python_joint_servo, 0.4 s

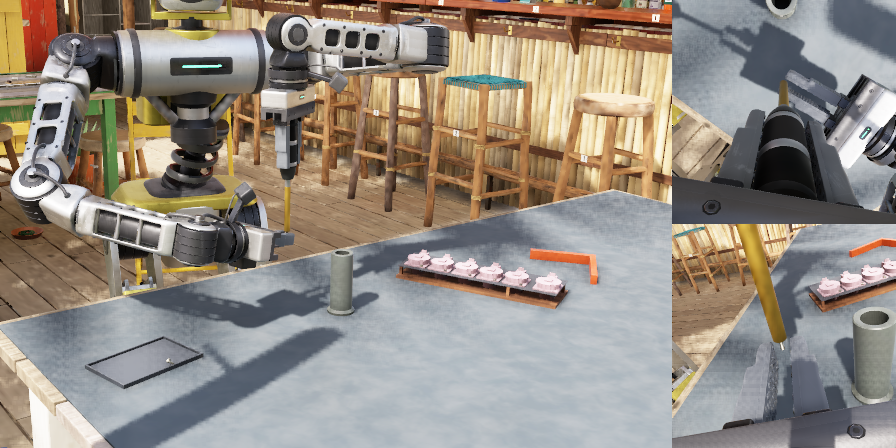R joints 50 20 -70 74 -46 71 -93, 370 72 131, -49 85 -19, 87 50 0, 12. L joints 100 32 -85 114 -79 96 -53, 366 83 268, 1 1 -100, 70 -71 0, 30. Torso joints 403. Base. Camera 1734 -404 589, -88 37 -29, 38 92 2
right.servo_j([0.871, 0.354, -1.219, 1.284, -0.804, 1.231, -1.631])
right.gripper.move(0.012)
left.servo_j([1.741, 0.558, -1.483, 1.985, -1.371, 1.678, -0.921])
left.gripper.move(0.030)
torso.move(0.403)
base.move(0.000, 0.000, 0.000)

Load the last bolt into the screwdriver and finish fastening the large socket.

right.servo_j([0.873, 0.358, -1.216, 1.281, -0.802, 1.237, -1.631])
left.servo_j([1.759, 0.578, -1.464, 1.982, -1.346, 1.700, -0.938])
left.gripper.move(0.000)
